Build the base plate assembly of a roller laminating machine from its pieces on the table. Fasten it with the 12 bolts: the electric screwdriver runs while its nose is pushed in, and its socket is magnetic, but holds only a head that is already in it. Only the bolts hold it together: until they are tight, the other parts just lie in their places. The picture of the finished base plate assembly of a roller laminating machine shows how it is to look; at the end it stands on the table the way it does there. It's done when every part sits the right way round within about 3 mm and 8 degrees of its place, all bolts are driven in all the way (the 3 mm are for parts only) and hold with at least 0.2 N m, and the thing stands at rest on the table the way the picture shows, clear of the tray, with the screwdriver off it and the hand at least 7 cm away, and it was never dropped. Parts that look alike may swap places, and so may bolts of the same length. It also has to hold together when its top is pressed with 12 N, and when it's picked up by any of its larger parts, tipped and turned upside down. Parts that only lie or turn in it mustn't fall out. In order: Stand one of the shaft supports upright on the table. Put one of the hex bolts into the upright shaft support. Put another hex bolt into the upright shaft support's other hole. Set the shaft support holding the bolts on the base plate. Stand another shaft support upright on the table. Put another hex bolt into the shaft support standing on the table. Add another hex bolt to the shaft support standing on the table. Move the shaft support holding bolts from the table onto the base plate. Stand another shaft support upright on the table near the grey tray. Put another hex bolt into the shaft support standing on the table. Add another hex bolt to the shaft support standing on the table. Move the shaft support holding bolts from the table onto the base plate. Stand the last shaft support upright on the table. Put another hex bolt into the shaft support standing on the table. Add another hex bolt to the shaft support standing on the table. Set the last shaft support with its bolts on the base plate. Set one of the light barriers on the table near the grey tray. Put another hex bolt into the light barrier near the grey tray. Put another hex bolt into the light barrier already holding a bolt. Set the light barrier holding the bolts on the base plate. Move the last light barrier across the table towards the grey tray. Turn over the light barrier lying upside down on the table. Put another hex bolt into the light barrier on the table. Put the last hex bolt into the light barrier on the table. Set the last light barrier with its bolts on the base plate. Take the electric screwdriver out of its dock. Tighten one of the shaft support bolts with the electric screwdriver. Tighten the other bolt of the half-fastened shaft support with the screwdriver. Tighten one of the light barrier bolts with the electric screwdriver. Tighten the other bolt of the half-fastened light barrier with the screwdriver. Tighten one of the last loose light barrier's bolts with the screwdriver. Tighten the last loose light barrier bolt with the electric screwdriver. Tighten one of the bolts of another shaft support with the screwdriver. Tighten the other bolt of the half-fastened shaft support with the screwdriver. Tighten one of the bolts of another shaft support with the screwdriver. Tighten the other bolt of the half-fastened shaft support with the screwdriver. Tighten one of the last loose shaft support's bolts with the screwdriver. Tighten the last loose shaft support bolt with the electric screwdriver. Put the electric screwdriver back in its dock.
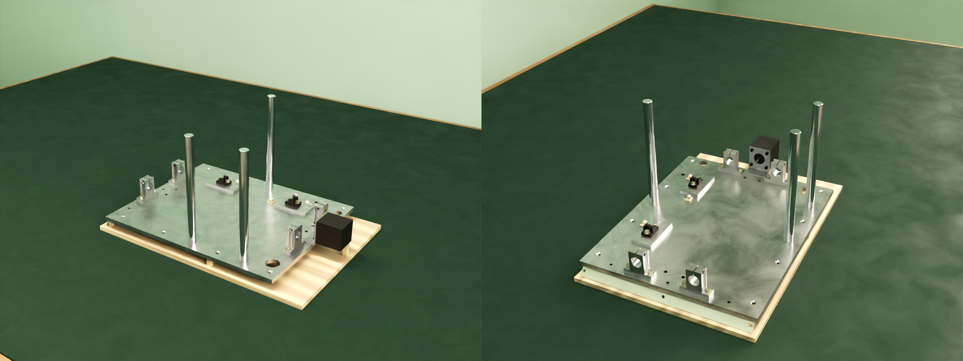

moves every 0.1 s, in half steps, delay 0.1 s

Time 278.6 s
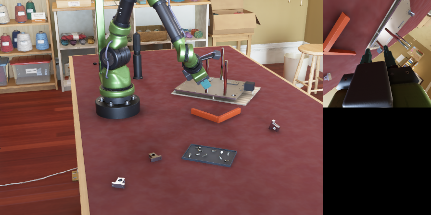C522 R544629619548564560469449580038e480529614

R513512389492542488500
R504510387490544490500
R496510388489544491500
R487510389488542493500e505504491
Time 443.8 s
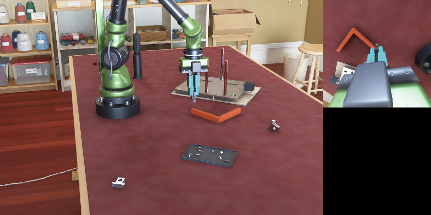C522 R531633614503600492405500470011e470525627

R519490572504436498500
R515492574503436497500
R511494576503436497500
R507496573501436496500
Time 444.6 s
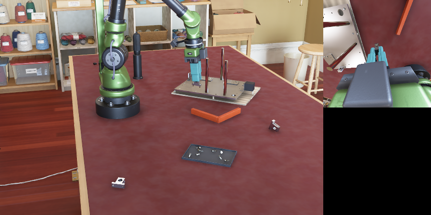C522 R535630647510599501475503403011e470525631

R496502574501436496500
R495502573501436496500
R492504573500436497500
R489504571500438497500
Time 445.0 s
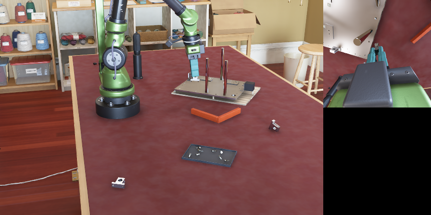C522 R534631663511599506523503403011e472526632

R484504570501438496500
R480506569501436496500e520504501
R477510569501436496500
R477512566501438496500
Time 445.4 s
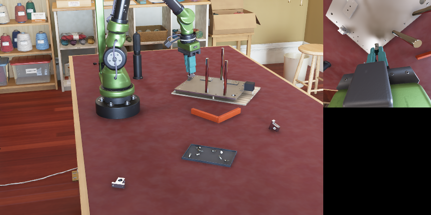C522 R530632676510599510560502420011e477527633

R478516559501444496500
R479520548501454498500
R484522536501468498500
R488522524501478498500
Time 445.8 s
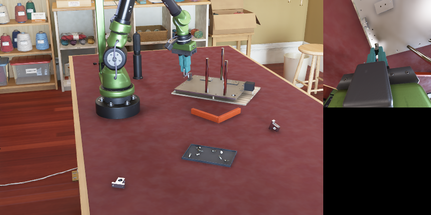C522 R525636688508599514587500450011e483529635

R494518511
R499512502
hold
hold
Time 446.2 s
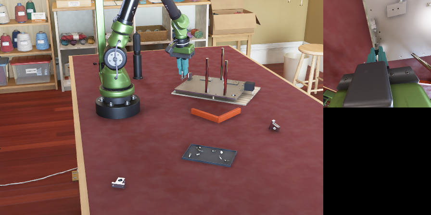C522 R524639690507599515589500454011e485529636

hold
hold
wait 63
R500502500
R500506500
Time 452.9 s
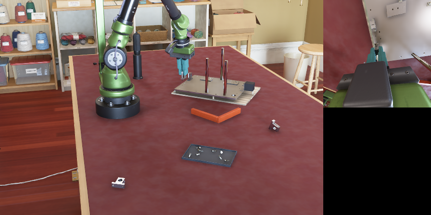C522 R525639690507599515589500454011e485529636

R500510500
R498512499
R498514499500498500500
R500514500
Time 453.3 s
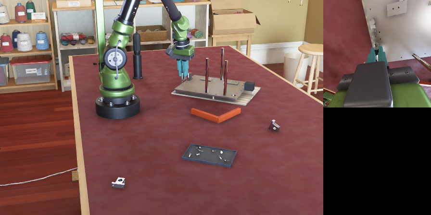C522 R524641690507599515589500454011e487530636

R501512498
R501510498
R500510500
R499512502
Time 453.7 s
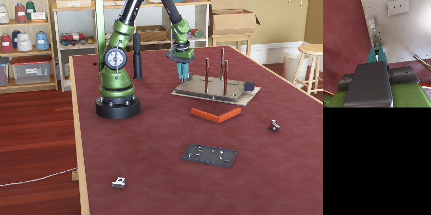C522 R525644689507599515589500455011e489531637

R499510502
R500506500
R500504500
hold
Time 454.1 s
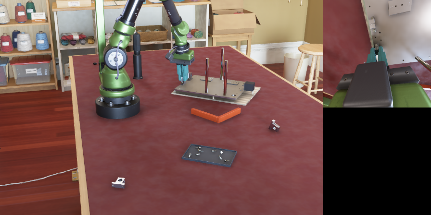C522 R524645690507599515589500455011e490531638

hold
hold
hold
hold
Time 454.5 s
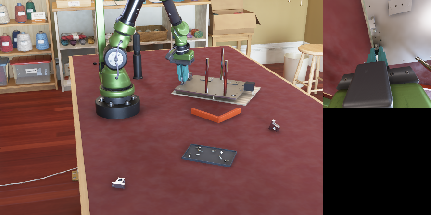C522 R524645690507599515589500455011e490531638

hold
hold
hold
hold
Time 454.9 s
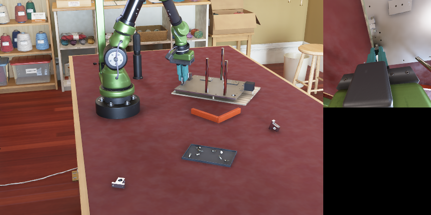C522 R524645690507599515589500455011e490531638

hold
hold
hold
hold
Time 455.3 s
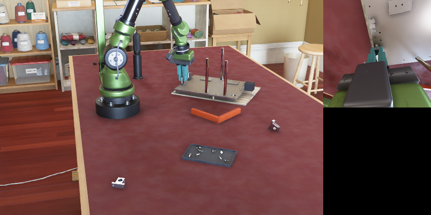C522 R524645690507599515589500455011e490531638

hold
hold
hold
hold
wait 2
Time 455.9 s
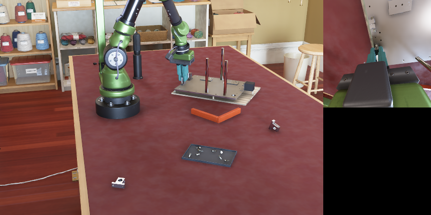C522 R524645690507599515589500455011e490531638

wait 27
R500502500500500500514
R500502500500500500509
hold
hold
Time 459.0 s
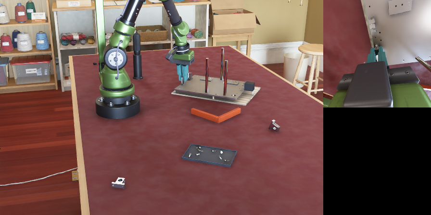C522 R524646690507599515589501455021e490531638

hold
hold
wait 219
R500496500
R500492500
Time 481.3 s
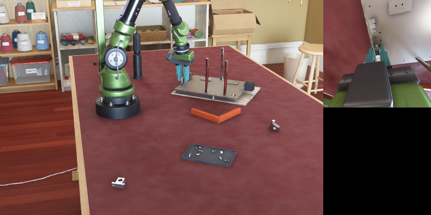C522 R524645690507599515589500455020e490531638

R500486500
R500480500500500500520
R503470500
R507460501500502500500
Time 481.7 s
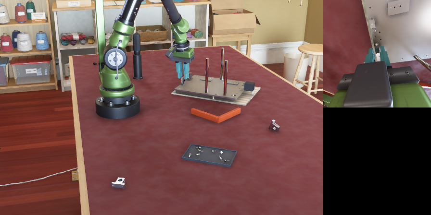C522 R525640689507599515589500455021e487530636

R518452500503506500500
R534450497506510499500
R554452490508514499500
R573456487511518499500
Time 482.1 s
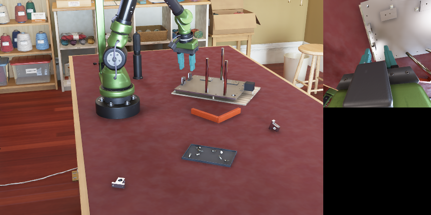C522 R532631689509598518586502449040e482528634

R585462481513522500500
R587468475513524500500
R589476467513526500500
R589482457510528500500
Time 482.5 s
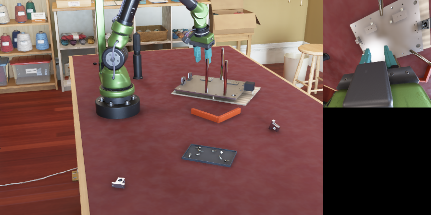C522 R552623682513596526574508433040e487530630

R589486448510528500500
R584486445509526502500
R581490439507526501500
R578496432506528502500
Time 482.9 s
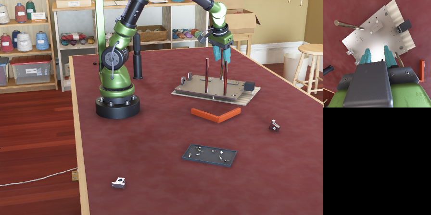C522 R570621670517594529559513421040e495533626

R572502427506528502500
R569504422503528503500
R566504419503528503500
R561504416502528504500
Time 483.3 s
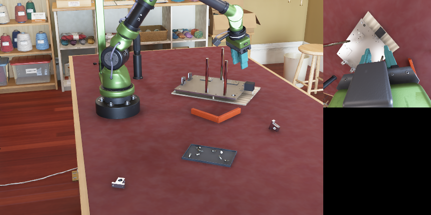C522 R583621655520594528543517412040e502538621

R555508413500528503500
R551512412497528503500e527526473
R546514409497528503500
R539516408499528504500
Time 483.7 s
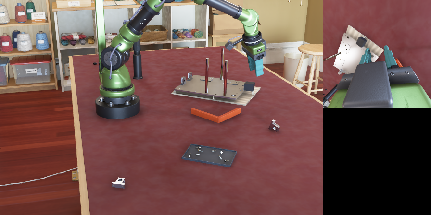C522 R595624634523595522521517404040e508544616

R534520404496528505500
R528524402493528505500
R523526402493528505500
R518528401493528505500
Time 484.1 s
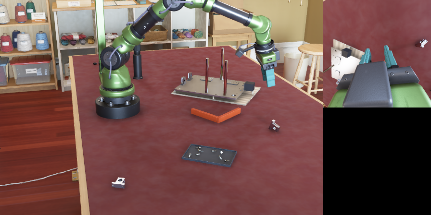C522 R601628616523596515503515401040e513550612

R513528402492528506500
R510530402491526505500
R506534404491526505500
R499538403489526507500
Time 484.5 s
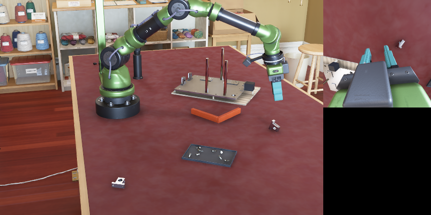C522 R603635595521598505482508402040e518557608

R495538411489524507500
R498536423491520505500
R499530445493516502500
R498522465496510502500
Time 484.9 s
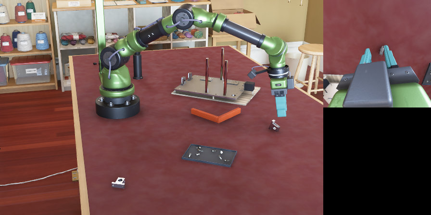C522 R602643579517599496467501406040e522564604

R498512480497506500500
R499504492497502500500
hold
R502500501
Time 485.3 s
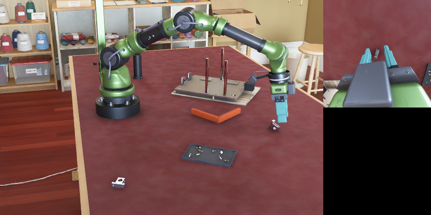C522 R602644576516599494465500406040e522565604

hold
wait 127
R499498502500502500485
R496490505500510500500
R491482508500520500500
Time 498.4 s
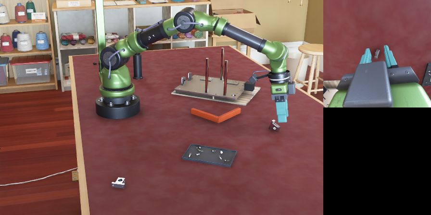C522 R602644576516599493464500407040e522565604

R483478515500534500500
R476482519500546500500
R474494523500550500500
R475506521502546501500
